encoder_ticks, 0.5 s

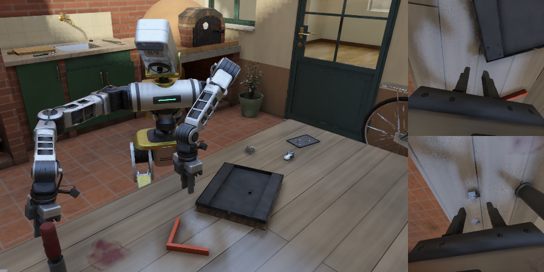R joints 91 48 -98 56 -98 78 66, 581 -449 69, 14 -19 -97, 83 56 1, 48. L joints 124 -3 -141 82 -37 55 163, 467 10 92, -1 -1 -100, 92 38 -1, 28. Torso joints 307. Base. Camera 1404 -179 748, -87 23 -43, 25 97 1
3079,2592,933,2686,935,2931,2803,48,3461,2011,446,2981,1623,2671,3903,28,307,0,0,2048

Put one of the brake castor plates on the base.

3077,2584,927,2678,923,2925,2811,48,3461,2012,446,2981,1624,2671,3903,28,307,0,0,2048
